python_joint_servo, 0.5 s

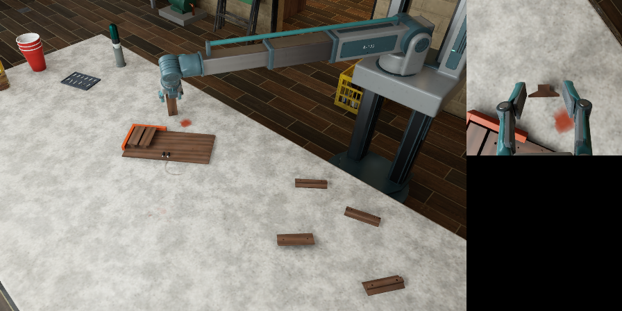R joints 31 90 209 209 -33 -89 -91, 741 -562 88, -27 -47 -84, -87 50 0, 52. Torso joints 555. Base. Camera 1471 478 936, -53 -51 -68, -69 72 0
arm.servo_j([0.545, 1.564, 0.209, 0.209, -0.570, -1.551, -1.582])
arm.gripper.move(0.052)
torso.move(0.555)
base.move(0.000, 0.000, 0.000)

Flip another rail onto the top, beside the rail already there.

arm.servo_j([0.458, 1.478, 0.212, 0.212, -0.993, -1.571, -1.452])
base.move(0.000, 0.000, -0.001)
